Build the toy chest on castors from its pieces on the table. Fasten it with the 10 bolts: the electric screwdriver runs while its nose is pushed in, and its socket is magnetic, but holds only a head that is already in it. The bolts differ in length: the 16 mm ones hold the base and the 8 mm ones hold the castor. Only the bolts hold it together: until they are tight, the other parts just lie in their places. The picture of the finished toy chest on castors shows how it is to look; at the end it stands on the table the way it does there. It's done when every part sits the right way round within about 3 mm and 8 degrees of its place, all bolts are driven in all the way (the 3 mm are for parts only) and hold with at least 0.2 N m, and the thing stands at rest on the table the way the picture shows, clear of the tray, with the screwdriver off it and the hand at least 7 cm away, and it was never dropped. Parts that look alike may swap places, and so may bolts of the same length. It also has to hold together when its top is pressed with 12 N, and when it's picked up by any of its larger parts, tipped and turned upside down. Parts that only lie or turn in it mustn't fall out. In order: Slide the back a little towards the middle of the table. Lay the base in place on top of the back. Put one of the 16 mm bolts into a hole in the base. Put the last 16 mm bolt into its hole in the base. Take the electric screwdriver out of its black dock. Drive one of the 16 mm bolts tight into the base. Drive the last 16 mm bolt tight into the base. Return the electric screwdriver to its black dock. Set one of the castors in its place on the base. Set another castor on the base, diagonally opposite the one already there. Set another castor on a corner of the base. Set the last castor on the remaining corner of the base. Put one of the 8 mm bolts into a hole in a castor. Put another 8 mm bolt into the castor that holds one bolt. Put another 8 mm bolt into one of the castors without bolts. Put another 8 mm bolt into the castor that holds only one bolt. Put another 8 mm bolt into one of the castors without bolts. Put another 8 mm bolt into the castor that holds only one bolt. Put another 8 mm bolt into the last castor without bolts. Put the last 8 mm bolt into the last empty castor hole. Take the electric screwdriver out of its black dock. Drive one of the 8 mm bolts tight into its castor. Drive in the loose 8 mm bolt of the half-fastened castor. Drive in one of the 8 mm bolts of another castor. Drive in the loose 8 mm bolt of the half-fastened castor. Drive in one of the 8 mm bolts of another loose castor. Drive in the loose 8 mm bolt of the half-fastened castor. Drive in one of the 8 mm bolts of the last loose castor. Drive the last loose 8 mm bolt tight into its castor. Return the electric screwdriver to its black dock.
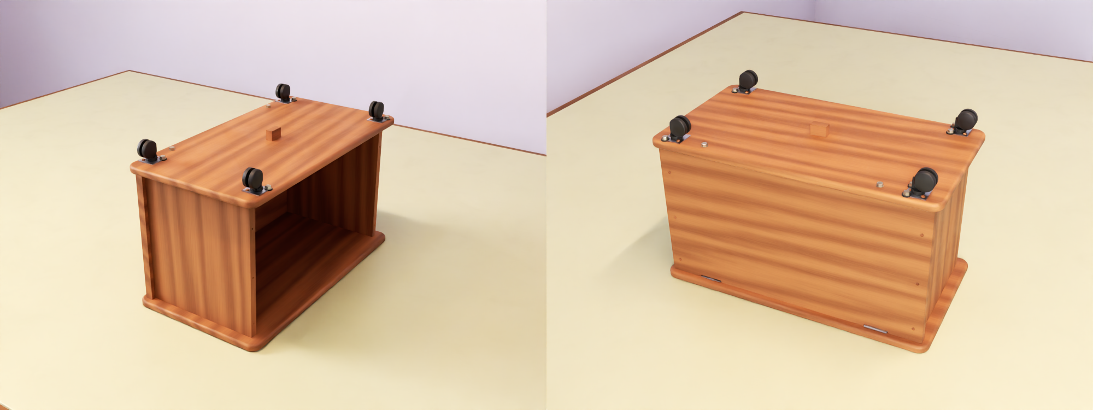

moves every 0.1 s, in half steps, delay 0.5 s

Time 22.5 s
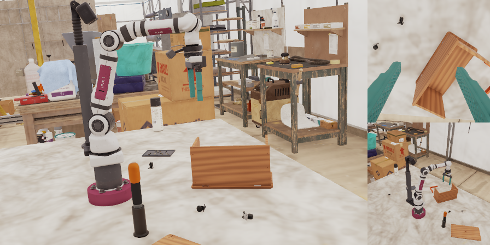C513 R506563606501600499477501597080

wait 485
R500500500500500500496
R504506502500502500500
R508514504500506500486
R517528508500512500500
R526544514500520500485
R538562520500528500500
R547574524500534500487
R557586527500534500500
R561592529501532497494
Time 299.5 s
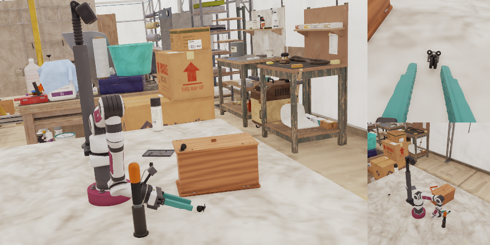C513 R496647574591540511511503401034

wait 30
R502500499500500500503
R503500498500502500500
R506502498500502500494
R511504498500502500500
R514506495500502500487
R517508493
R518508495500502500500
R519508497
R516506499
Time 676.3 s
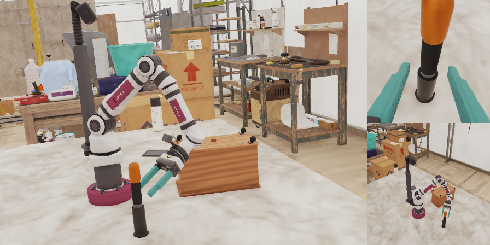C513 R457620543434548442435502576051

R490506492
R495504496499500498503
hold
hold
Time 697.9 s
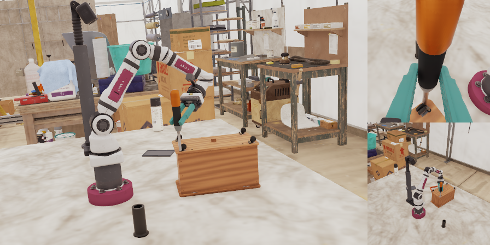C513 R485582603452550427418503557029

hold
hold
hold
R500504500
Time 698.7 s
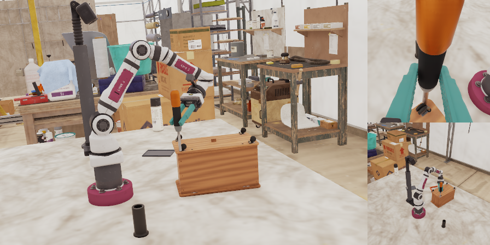C513 R485583603452549427418503557029

hold
hold
R500504500
hold
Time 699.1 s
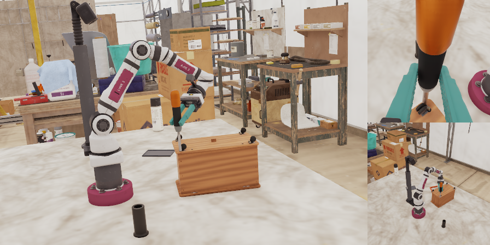C513 R485583603452549427418503557029

hold
hold
hold
hold
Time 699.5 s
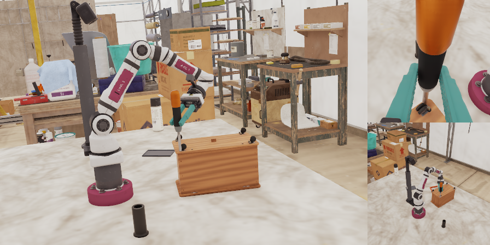C513 R485583603452549427417503556029

hold
hold
hold
hold
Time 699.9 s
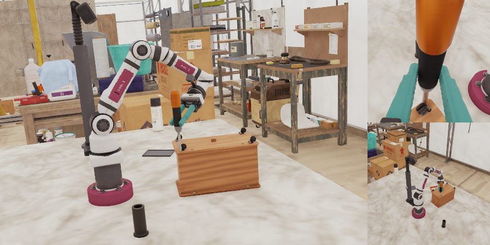C513 R485583603452549427418503557029

hold
hold
hold
hold
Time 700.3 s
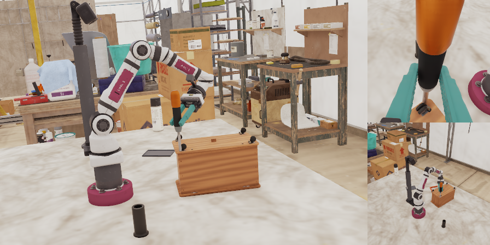C513 R485583603452549427418503557029

hold
hold
hold
hold
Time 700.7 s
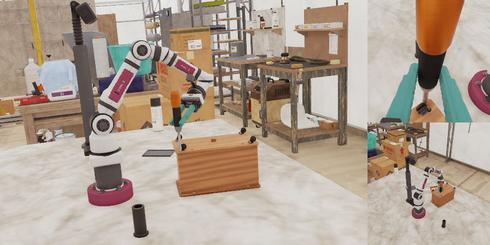C513 R485583603452549427418503557029

hold
hold
hold
hold
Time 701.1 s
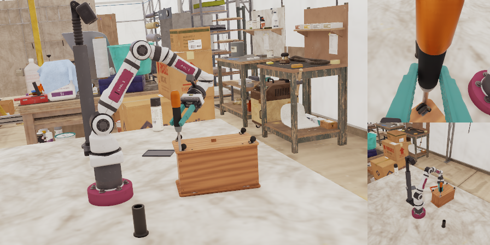C513 R485583603452549427418503557029

hold
hold
hold
hold
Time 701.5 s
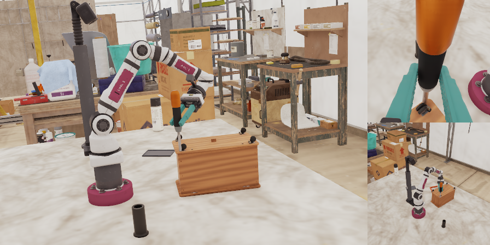C513 R485583603452549427418503557029

hold
hold
hold
hold
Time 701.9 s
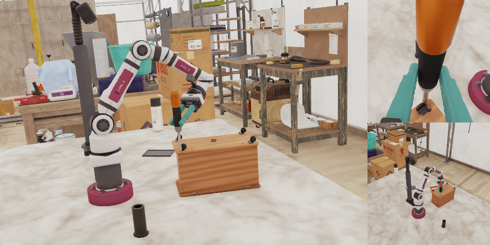C513 R485583603452549427418503557029

hold
hold
hold
hold
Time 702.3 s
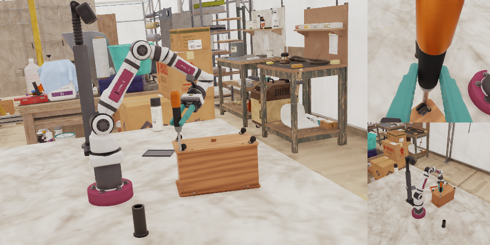C513 R485583603452549427418503557029

hold
hold
hold
hold
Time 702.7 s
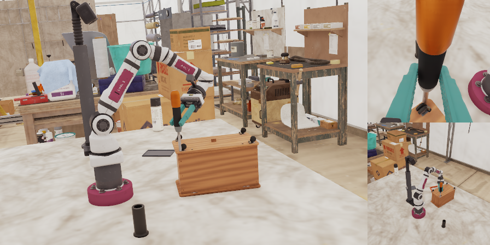C513 R485583603452549427418503557029

hold
hold
hold
hold
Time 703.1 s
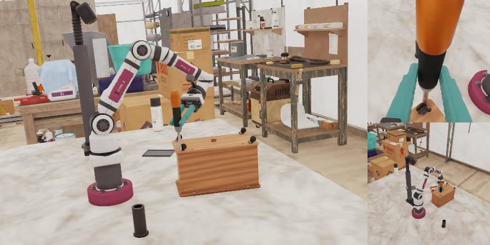C513 R485583603452549427418503557029

hold
hold
hold
hold
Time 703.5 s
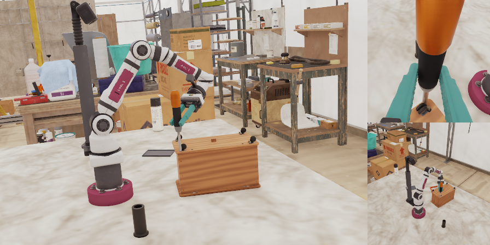C513 R485583603452549427418503557029

hold
hold
hold
hold
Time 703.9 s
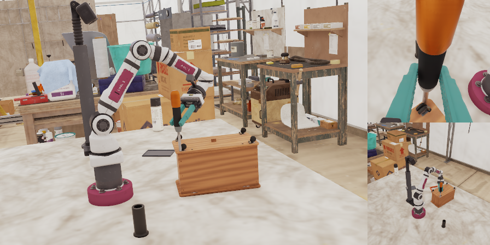C513 R485583603452549427418503557029

hold
hold
hold
hold
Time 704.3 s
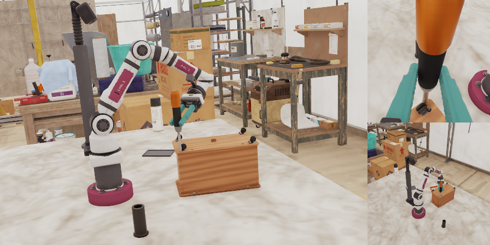C513 R485583603452549427418503557029

hold
hold
hold
hold
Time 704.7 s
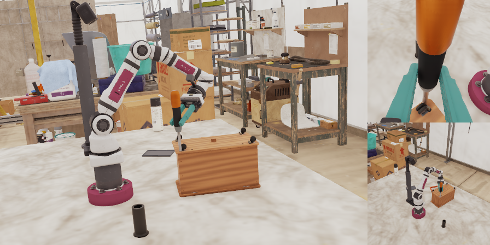C513 R485583603452549427418503557029

hold
hold
hold
hold
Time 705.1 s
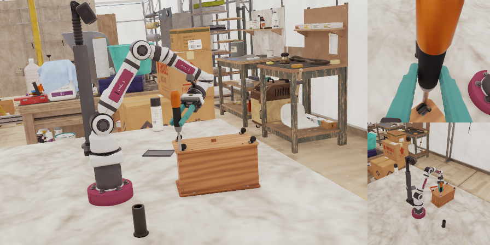C513 R485583603452549427418503557029

hold
hold
hold
hold
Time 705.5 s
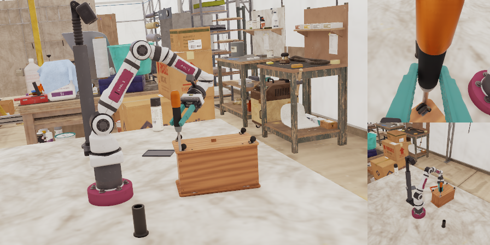C513 R485583603452549427418503557029

hold
hold
hold
R499502498
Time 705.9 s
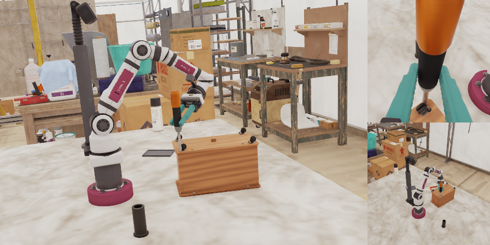C513 R485583603452549427418503557029

R499500498
R500498500
R500496500
R502496499
